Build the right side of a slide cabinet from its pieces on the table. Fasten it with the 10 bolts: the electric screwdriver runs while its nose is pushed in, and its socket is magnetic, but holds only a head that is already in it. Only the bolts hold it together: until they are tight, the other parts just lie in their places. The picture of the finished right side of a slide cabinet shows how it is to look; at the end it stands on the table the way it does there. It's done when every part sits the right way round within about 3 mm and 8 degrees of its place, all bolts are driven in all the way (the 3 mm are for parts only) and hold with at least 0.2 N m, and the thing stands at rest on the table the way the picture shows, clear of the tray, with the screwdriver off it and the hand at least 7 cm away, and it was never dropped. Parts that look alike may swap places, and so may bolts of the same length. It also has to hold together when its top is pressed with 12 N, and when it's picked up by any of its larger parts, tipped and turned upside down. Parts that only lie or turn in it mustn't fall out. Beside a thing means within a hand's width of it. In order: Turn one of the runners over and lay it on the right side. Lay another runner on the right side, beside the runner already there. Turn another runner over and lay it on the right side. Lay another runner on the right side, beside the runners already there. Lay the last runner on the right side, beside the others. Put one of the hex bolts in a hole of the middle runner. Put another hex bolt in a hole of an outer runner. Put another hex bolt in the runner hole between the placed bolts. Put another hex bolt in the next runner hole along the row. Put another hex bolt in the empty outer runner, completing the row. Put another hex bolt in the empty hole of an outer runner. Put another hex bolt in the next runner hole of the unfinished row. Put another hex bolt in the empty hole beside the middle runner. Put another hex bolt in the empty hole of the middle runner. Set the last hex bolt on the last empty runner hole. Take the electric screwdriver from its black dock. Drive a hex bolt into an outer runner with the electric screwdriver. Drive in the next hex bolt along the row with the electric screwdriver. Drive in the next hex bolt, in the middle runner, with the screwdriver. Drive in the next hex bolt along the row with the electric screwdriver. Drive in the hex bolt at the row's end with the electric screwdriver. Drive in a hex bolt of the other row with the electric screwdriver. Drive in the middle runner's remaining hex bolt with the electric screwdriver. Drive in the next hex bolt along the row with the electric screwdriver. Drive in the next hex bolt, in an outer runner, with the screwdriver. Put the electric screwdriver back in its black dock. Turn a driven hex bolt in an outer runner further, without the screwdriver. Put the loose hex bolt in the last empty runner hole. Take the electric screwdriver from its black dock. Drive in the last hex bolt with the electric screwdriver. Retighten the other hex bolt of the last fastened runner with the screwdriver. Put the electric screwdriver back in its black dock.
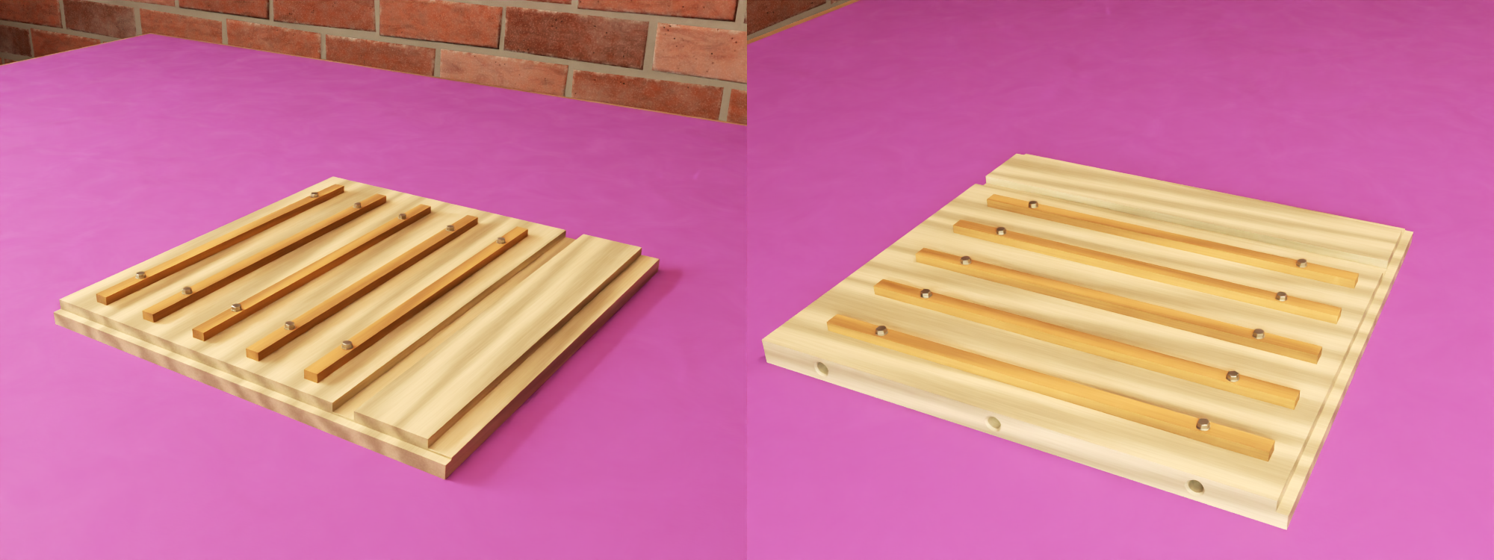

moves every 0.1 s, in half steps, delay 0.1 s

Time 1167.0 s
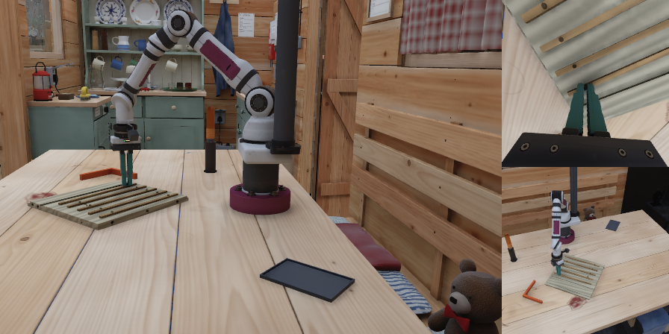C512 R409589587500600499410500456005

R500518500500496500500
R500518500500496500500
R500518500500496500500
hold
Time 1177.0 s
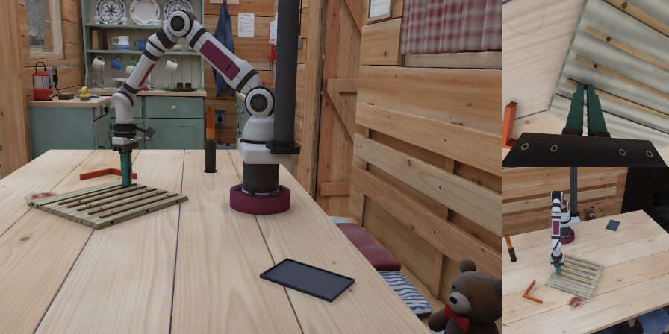C512 R409589587501600499473500404005

R499518498498484501500
R499518498498484501500
R499518498500484500500
R499518498500484500500
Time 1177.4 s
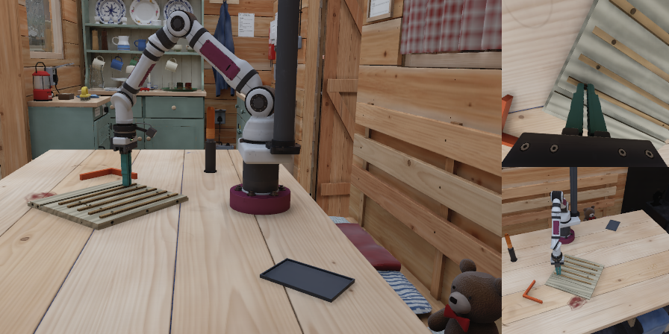C512 R409589587502600500485500401005

R499518498500486500500
R499518498498486501500
R499518498498486501500
R499518498500490500500
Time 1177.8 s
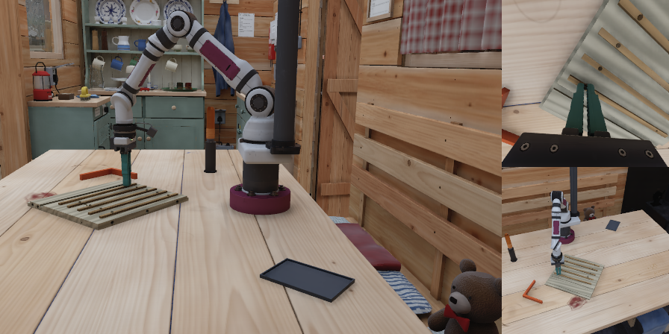C512 R409589588502600499494500400005

hold
hold
hold
hold
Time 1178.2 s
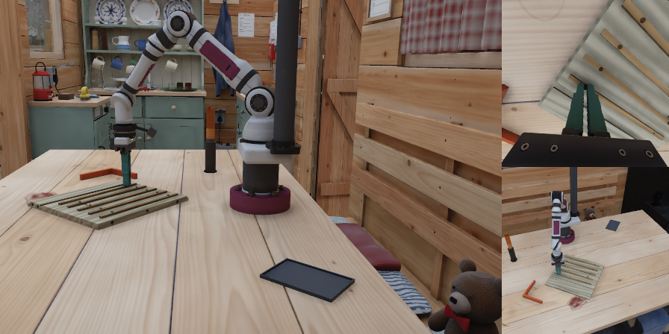C512 R409589588502600500496500400005

R499518498498492501500
R499518498498480501500
R499518498500472500500
R499518498500470500500
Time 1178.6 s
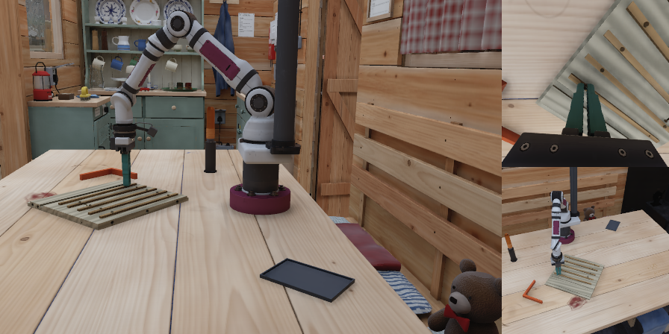C512 R409589588502600500505500400005

R499518498498470501500
R499518498498470501500
R499518498500470500500
R499518498500470500500
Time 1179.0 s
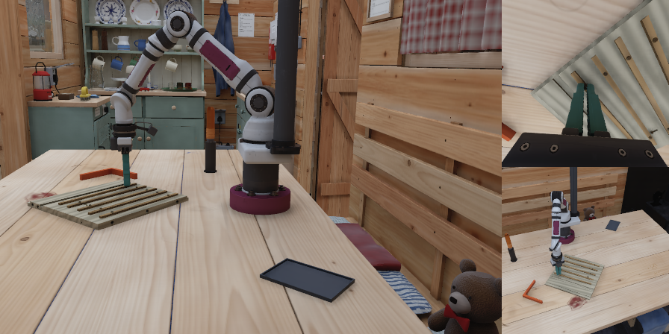C512 R409589588502600500525500403005

R499518498498468501500
R499518498498470501500
R499518498500470500500
R499518498501470502500
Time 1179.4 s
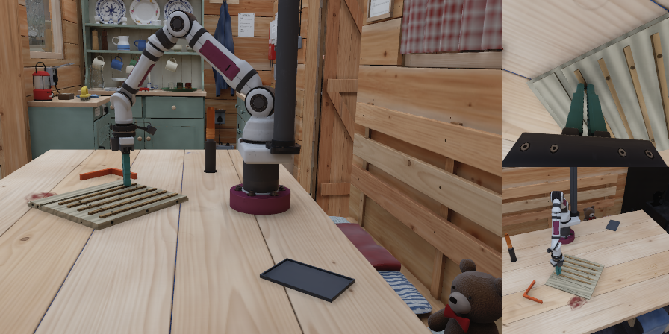C512 R408589588502600500545499411005

R499518498499470503500
R499518498498470501500
R499518498498470501500
R499518498498470501500
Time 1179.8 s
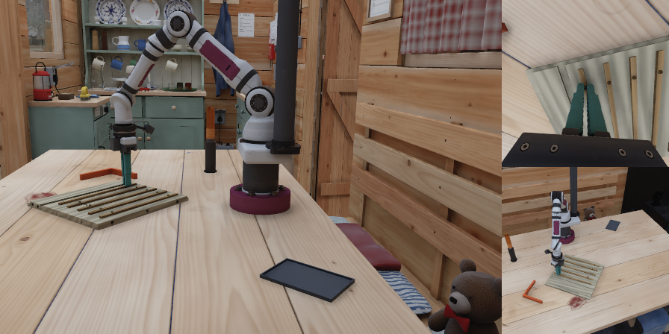C512 R408589588502600501562500422005

R499518498498470501500
R499518498498470501500
R499520498498470501500
R501520497498470501500
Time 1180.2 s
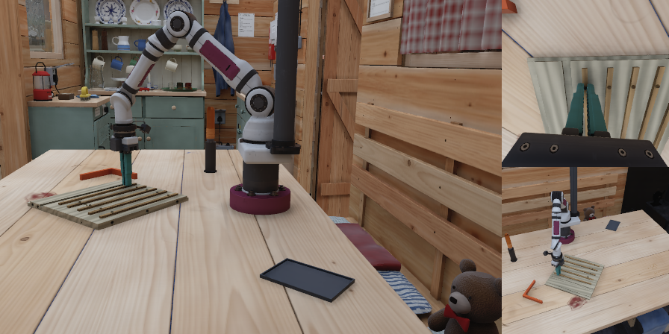C512 R408589588502600501577499437005

R501520497498478501500
hold
R501520497500496500500
hold
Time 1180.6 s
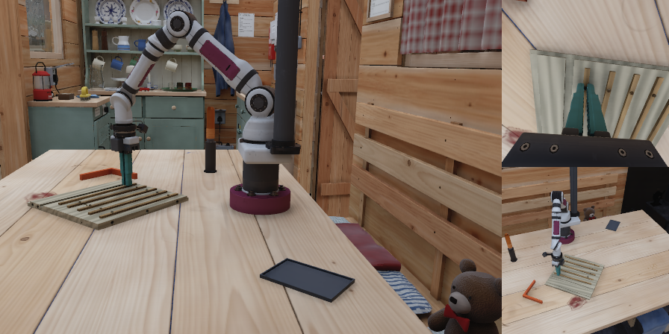C512 R408589588501600501584499446005

hold
R501520497498500501500
hold
hold
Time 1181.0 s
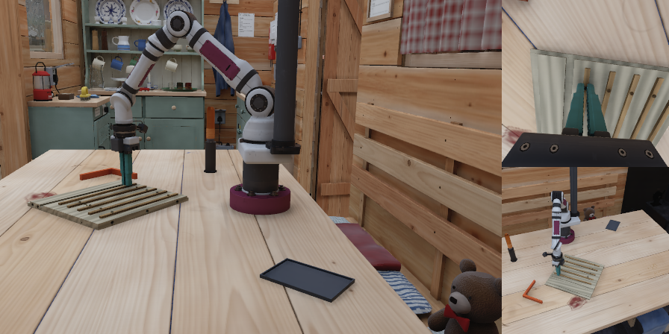C512 R408589588501600501585500447005

hold
hold
hold
hold
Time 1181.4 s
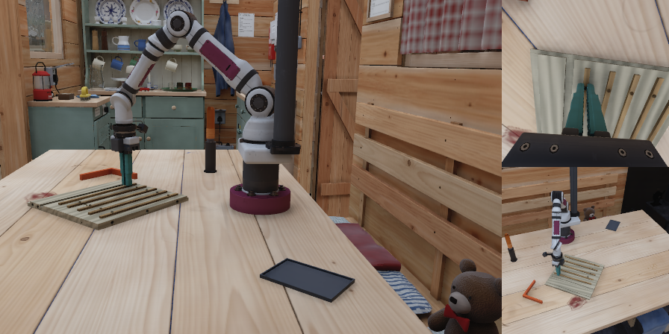C512 R408589588501600501585500447005

hold
hold
hold
hold
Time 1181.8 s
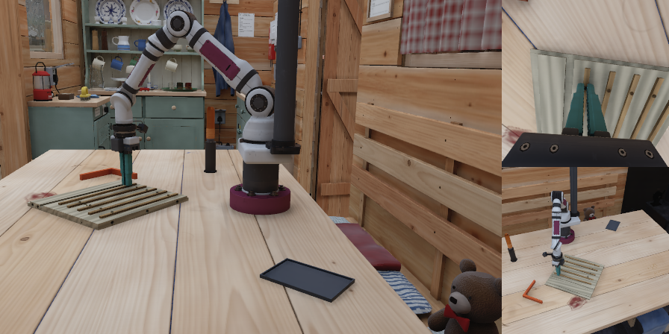C512 R408589588501600501585500447005

hold
hold
hold
hold
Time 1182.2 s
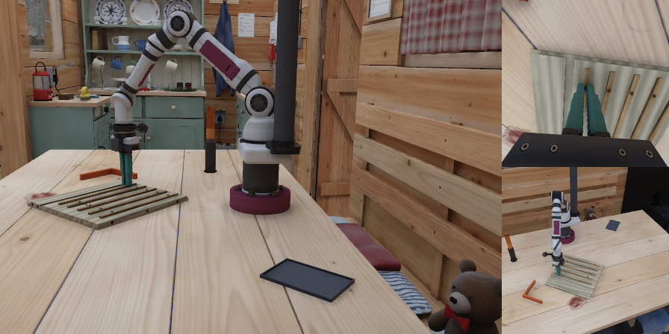C512 R408589588501600501585500447005

hold
hold
hold
hold
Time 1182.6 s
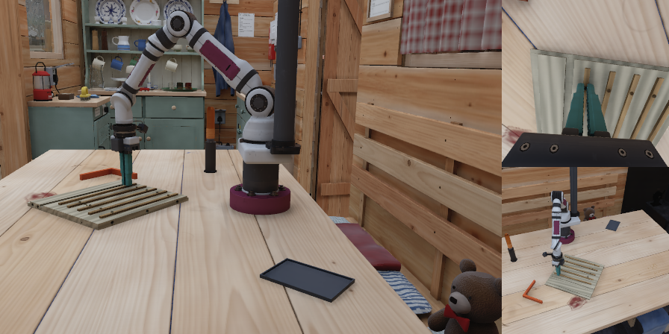C512 R408589588501600501585500447005

hold
hold
hold
hold
hold
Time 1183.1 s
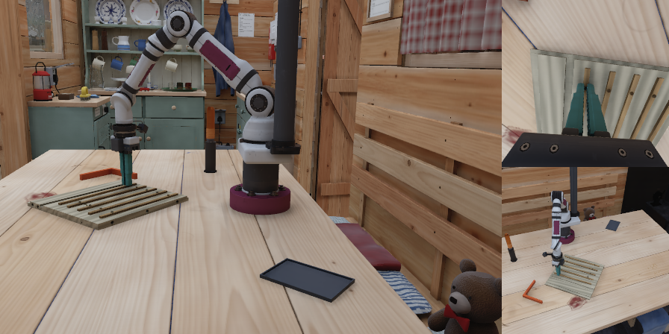C512 R408589588501600501585500447005

hold
hold
hold
hold
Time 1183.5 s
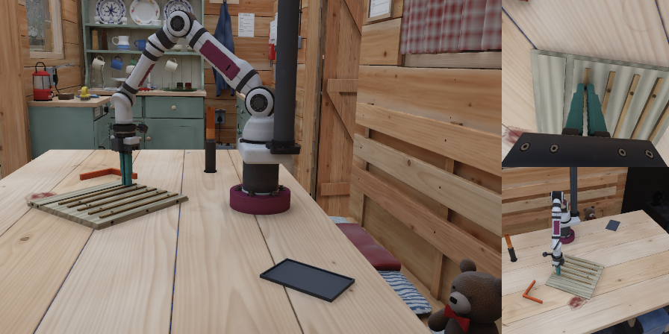C512 R408589588501600501585500447005

hold
hold
hold
R501520497497496499500
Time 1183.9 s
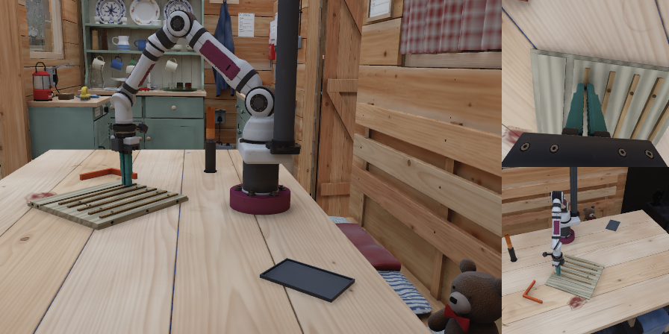C512 R408589588501600501585500447005

R501518497497476499500
R501516497500456500500
R501514497500444500500
R501510497498442501500
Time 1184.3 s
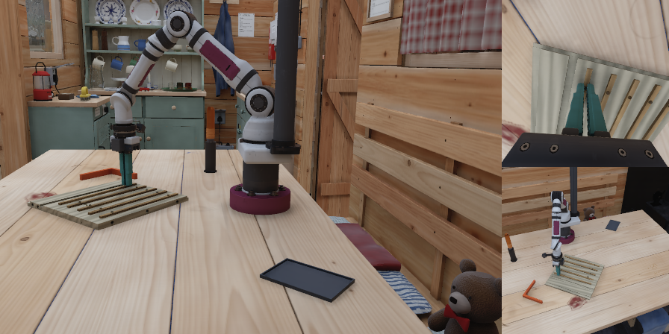C512 R408589588501600501592500461005

R502508499497440499500
R502506499497440499500
R502506499500440500500
R502504499500442500500
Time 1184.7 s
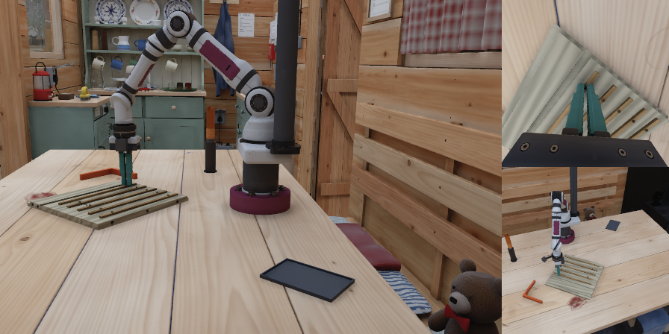C512 R408589588500600501600499507005

R502504499499442498500
R502504499499442498500
R502504499500440500500
R502504499500444500500
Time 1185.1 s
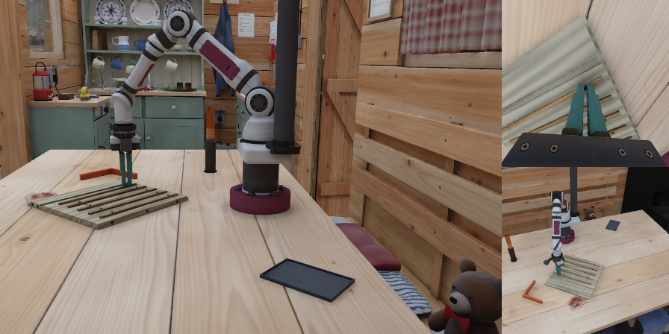C512 R408589588500600501591499542005

R502504499500464500500
hold
hold
hold
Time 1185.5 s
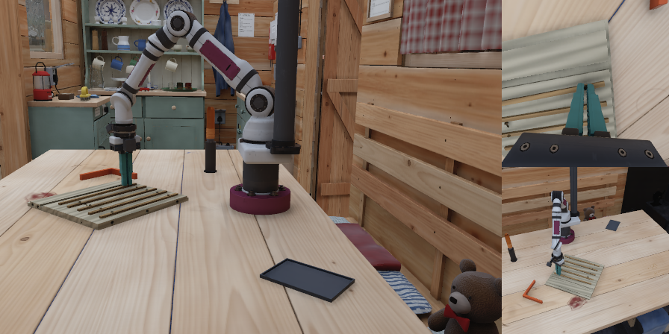C512 R407589587499600501577500564005

hold
hold
R502502499499500498500
R502502499499500498514
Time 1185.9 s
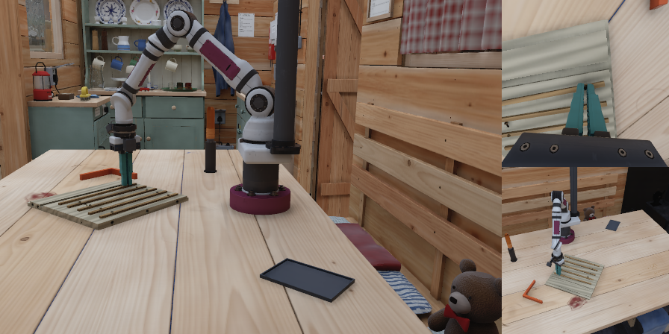C512 R407589587499600501577500564005

R502502499499500498506
hold
hold
R500500500500510500500
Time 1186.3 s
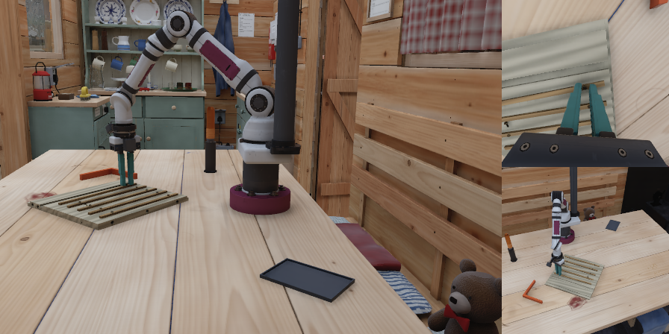C512 R408589587500600501577499564015

R500500500500546500500
R500500500500580500500
R500500500500594500500
R500500500500596500500
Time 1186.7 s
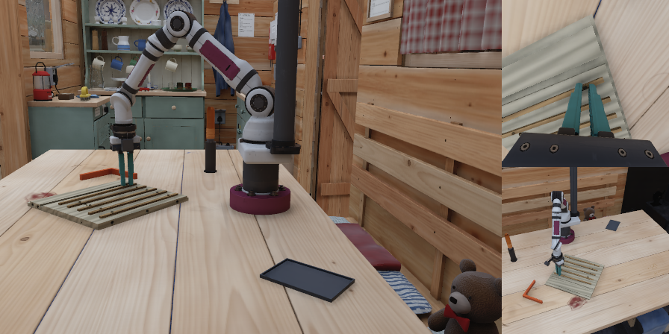C512 R408589587501600501592499538011

R500500500500596500500
R500500500500596500500
R500500500500598500500
R500500500500598500500
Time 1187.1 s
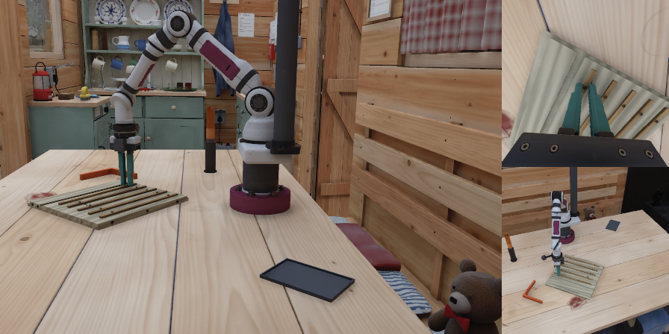C512 R408589588501600500596499471011

R500500500500598500500
R500500500500596500500
R499500498500596500500
R499500498499596498500
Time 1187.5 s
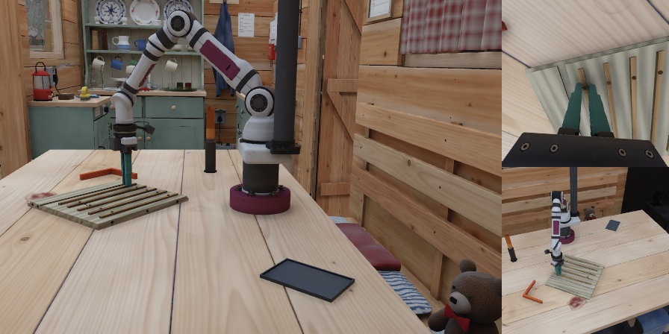C512 R408589588501600500547500412011

R500500500499598498500
R501500502500596500500
R500500500500596500500
R499500498500596500500
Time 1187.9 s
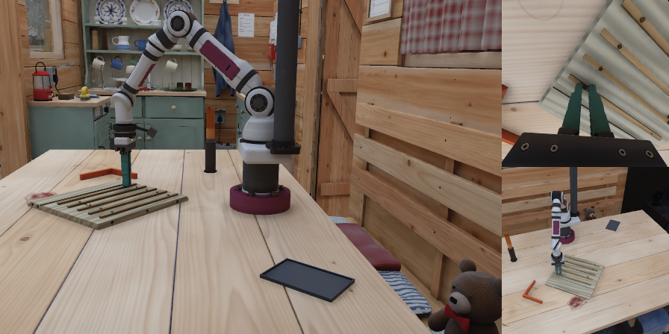C512 R409589587501600499487500401011

R499502498500598500500
R500500500500596500500
R500500500500596500500
R500500500500598500500
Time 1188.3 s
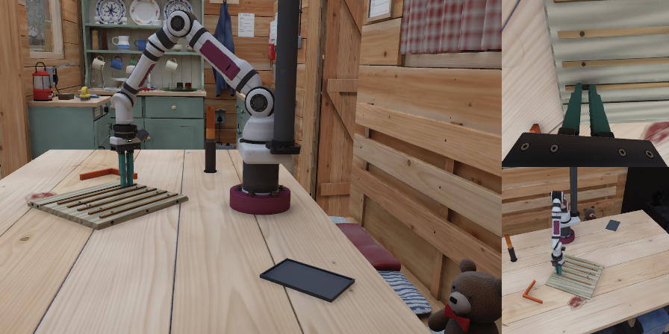C512 R409589587501600499427500432011

R500500500500596500500
R500500500500598500500
R500500500500596500500
R501500502500584500500
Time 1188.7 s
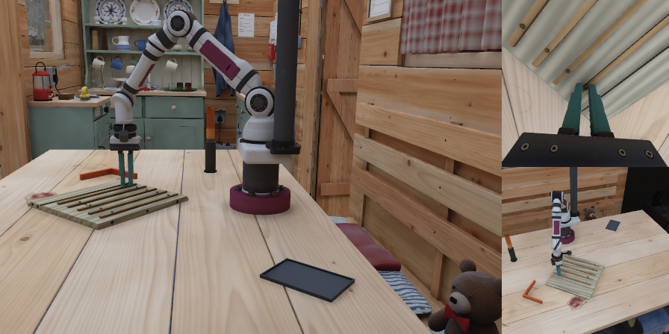C512 R409589587501600499400500495011

R501500502500550500500
hold
R500500500501502502500
hold
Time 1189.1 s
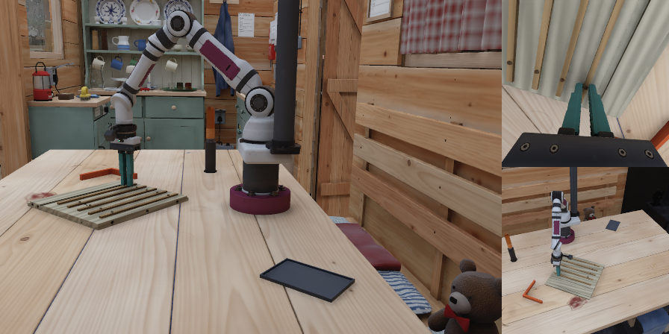C512 R408589587500600499406500534011

hold
hold
hold
hold
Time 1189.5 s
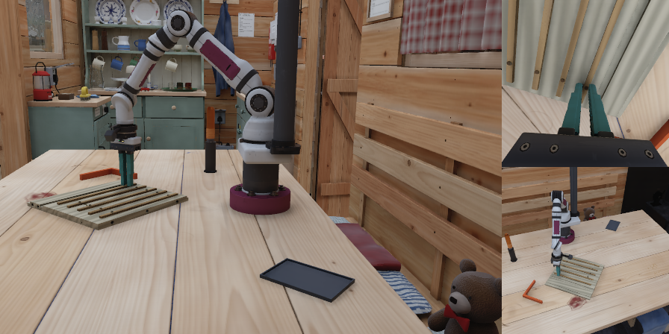C512 R408589587500600500406500534011

hold
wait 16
R500498500500508500500
R499496498500518500500
R499496498500518500500
